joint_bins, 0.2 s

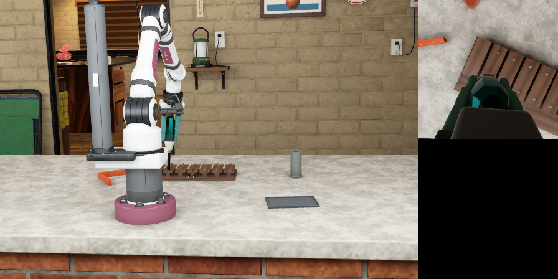R joints 5 25 110 11 36 -50, 442 7 144, 27 16 -95, 34 -94 -6, 34. Camera -1460 -347 487, 98 11 -18, 11 -99 -2

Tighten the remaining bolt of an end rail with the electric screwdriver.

131 128 125 130 135 122 1
